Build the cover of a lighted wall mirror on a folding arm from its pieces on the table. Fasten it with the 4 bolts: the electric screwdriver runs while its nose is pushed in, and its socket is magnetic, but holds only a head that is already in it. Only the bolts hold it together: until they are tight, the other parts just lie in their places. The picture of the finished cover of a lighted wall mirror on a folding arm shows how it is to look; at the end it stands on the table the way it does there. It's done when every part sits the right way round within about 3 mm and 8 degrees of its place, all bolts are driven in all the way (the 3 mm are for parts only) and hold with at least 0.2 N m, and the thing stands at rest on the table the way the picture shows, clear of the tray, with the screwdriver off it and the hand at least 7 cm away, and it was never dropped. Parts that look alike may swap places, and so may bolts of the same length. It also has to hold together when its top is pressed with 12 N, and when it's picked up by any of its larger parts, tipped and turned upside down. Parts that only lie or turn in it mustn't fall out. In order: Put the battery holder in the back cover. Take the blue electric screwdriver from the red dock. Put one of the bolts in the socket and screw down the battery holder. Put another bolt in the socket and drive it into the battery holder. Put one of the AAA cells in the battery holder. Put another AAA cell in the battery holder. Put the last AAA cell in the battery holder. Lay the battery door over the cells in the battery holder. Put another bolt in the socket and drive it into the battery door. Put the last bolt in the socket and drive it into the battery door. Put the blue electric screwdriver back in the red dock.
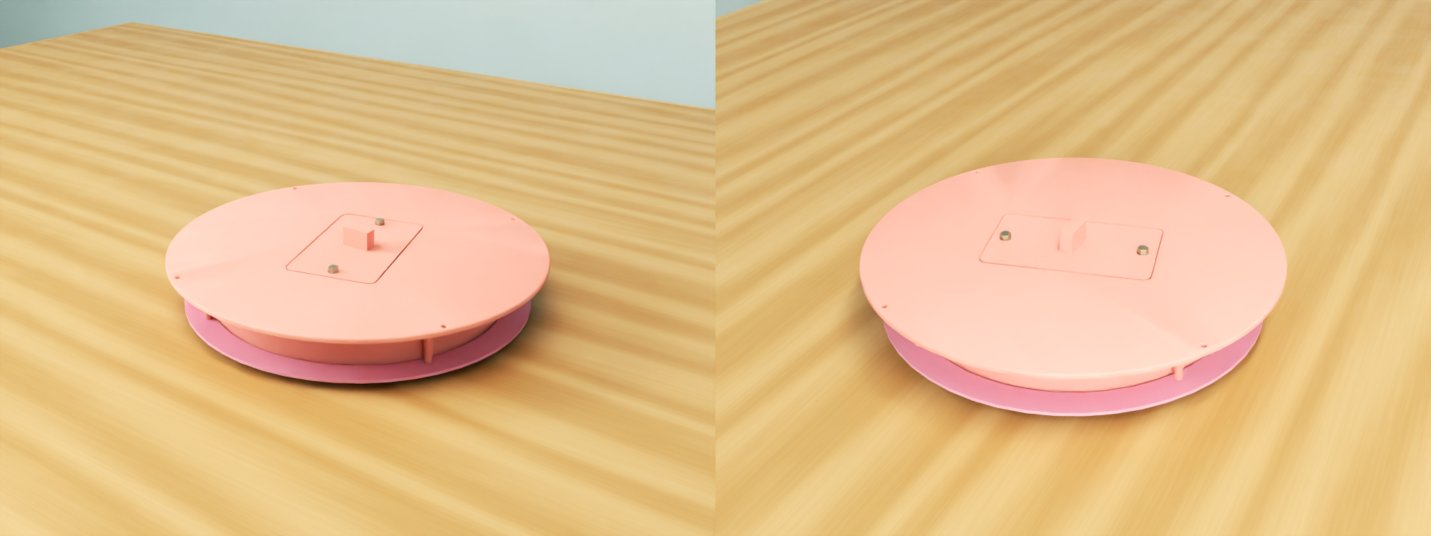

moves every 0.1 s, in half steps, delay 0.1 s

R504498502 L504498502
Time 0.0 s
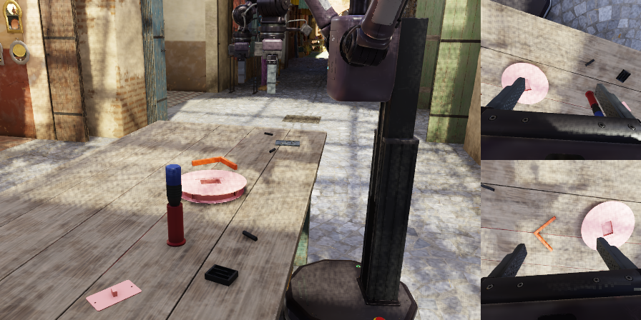C517 R501548627500600501495501400110e554453682 L519543533500600501495501400110e591466510

hold
hold
hold
R501500503
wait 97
L501500503
R504500502e490492497 Le491492495
hold
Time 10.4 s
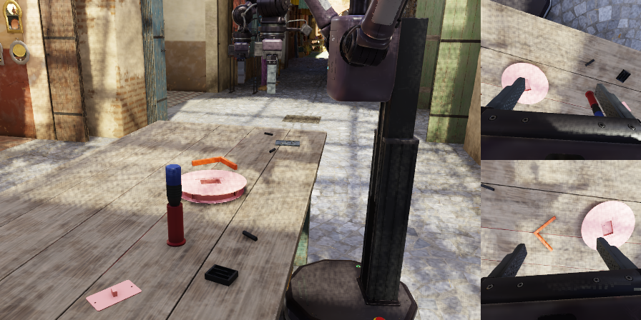C517 R500548627500600501495501400110e554452682 L519543533500600501495501400110e590465510

Re484484496 L504500502e491484491
Re481480497 Le490480490
Re480476496 Le488476489
Re478480495 Le486478488
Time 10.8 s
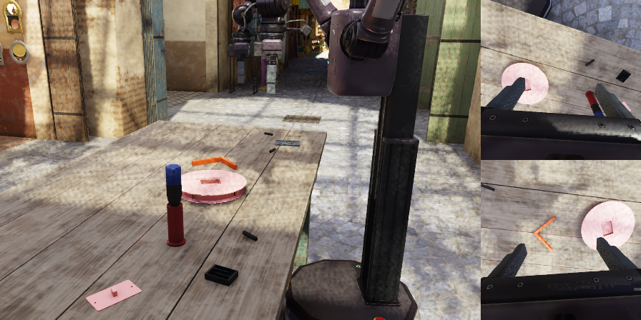C517 R500548627500600501495501400110e550448682 L519543533500600501495501400110e589461508

Re478478495 Le486476488
Re479476493 Le485474490
Re480476491 Le485474490
Re477478492 Le485474490
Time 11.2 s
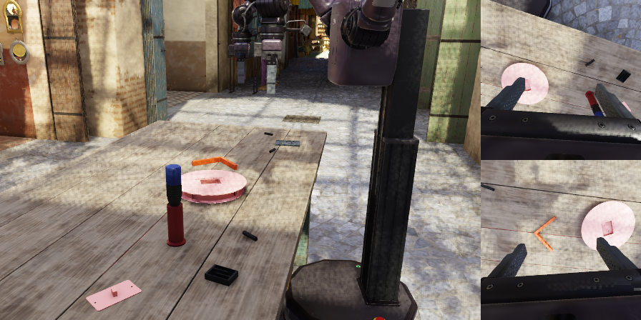C517 R500548627500600501495501400110e546442681 L519543533500600501495501400110e586456506

Re477478492 Le482474491
Re480478491 Le484474492
Re482480491 Le483476493
Re482484491 Le485478494
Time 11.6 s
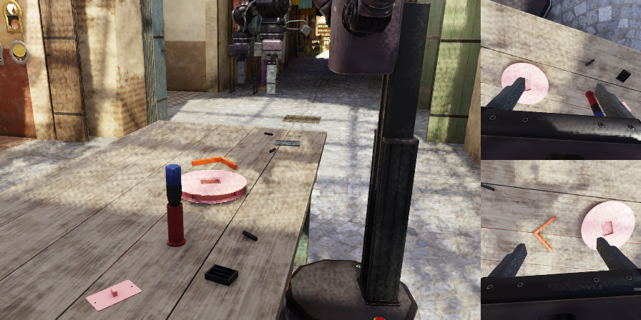C517 R500548627500600501495501400110e542437680 L519543533500600501495501400110e584450504

Re483486493 L504496502e487480495
Le487482495
hold
R501496503e494494494 Le489490499
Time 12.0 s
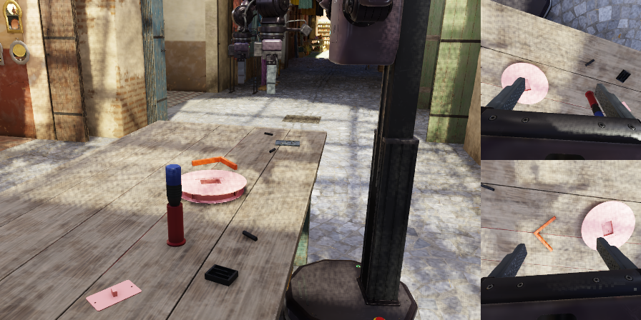C517 R500548627500600501495501400110e540434679 L519543533500600501495501400110e582447502

L504496502
hold
R505500503
hold
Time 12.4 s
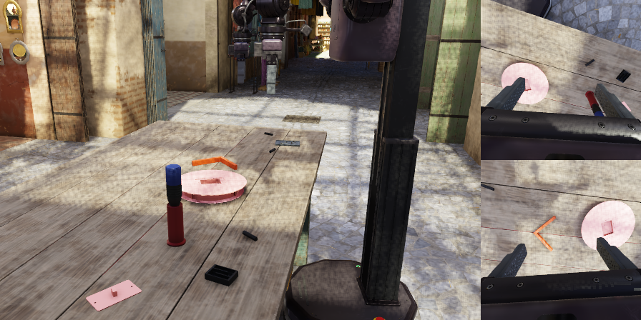C517 R500548627500600501495501400110e539434679 L519543533500600501495501400110e581446502

hold
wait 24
L504498502500500500462
R502502510500504500500 L505504496500498500500
R503506520500512500500 L507512488500492500500
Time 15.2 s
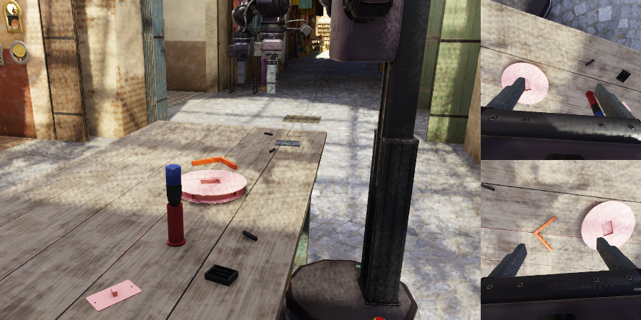C517 R500548627500600501495501400110e539434679 L519543533500600501495501400110e582446502

R504514539500524500500 L514526474500486500500
R506522557499534502500 L520540458499480502500
R506530578499544502500 L526552443499472502500e518518487
R503534592500552500500 L528560435500468500500
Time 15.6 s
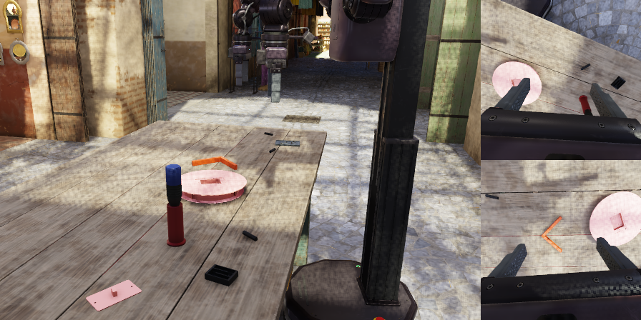C517 R501552637500600501474501403110e538435689 L521550525500600501507501400080e586450500

R503538597500556500500e491536581 L528566431498466499500
R504540598500556500500e492558600 L527568428497466501500
R505540600500556500500e496572609 L525566427499466502500
R505538600500556500500e507576606 L524566429499466502500
